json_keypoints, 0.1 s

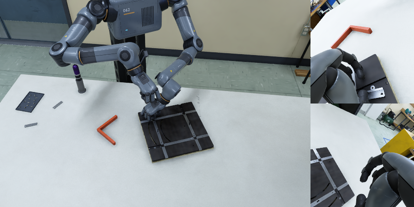R 608 -149 275, 0 0 -100, 95 32 0, 12, tips 17 26 108, 26 66 109, 6 44 75, -13 40 66. L 500 -97 21, -7 1 -100, -1 100 1, 10, tips 17 -28 107, 26 -65 109, 6 -44 75, -13 -40 67. Base. Camera 1340 -446 1087, -63 28 -73, 41 91 0
{"right": {"points": [608.7, -149.2, 395.4, 593.1, -154.3, 275.4, 623.5, -144.1, 275.3], "thumb": [17.3, 26.4, 107.7], "index": [25.7, 66.2, 108.6], "middle": [5.6, 43.6, 74.6], "ring": [-13.1, 40.3, 66.4]}, "left": {"points": [508.1, -98.6, 140.4, 500.1, -81.9, 20.9, 500.3, -111.9, 20.4], "thumb": [17.1, -27.8, 107.4], "index": [25.6, -64.7, 108.9], "middle": [5.6, -43.8, 74.9], "ring": [-13.1, -40.3, 66.6]}, "base": [0.0, 0.0, 0.000]}

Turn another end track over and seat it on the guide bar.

{"right": {"points": [608.7, -149.1, 395.3, 593.1, -154.3, 275.4, 623.8, -144.0, 275.3], "thumb": [17.4, 25.8, 107.6], "index": [25.9, 66.3, 108.5], "middle": [5.6, 43.7, 74.7], "ring": [-13.2, 40.3, 66.5]}, "left": {"points": [507.3, -98.2, 143.8, 499.3, -81.3, 24.3, 499.5, -111.9, 23.9], "thumb": [16.5, -27.6, 108.4], "index": [25.3, -64.8, 108.9], "middle": [5.6, -43.8, 74.5], "ring": [-13.2, -40.3, 66.1]}}
